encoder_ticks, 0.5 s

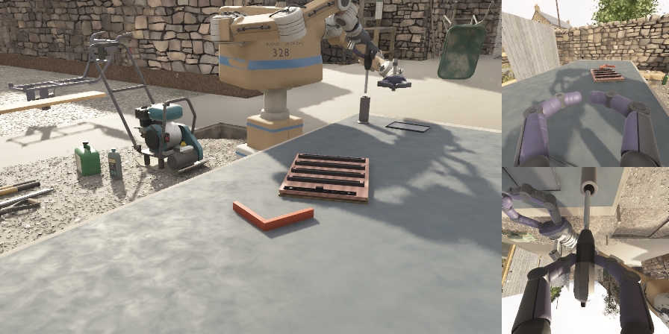R joints 95 -8 -67 81 -64 6 -7, 314 204 1029, -12 75 -65, -99 -17 -1, 22, tips 0 -20 146, 0 19 145. L joints 12 60 -31 112 -7 19 143, 449 202 929, 58 -81 0, -81 -58 0, 9, tips 0 13 130, 0 -13 130. Torso joints 418. Base. Camera 1462 -1261 1196, -75 58 -33, 61 79 0
3131,1952,1285,2974,1323,2115,1970,22,0,-20,146,0,19,145,2187,2732,1696,3322,1965,2268,3675,9,0,13,130,0,-13,130,418,0,0,2048

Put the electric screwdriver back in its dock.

3136,1936,1282,2957,1329,2115,1966,7,0,13,129,0,-25,116,2187,2732,1696,3322,1965,2268,3675,9,0,13,130,0,-13,130,418,0,0,2048
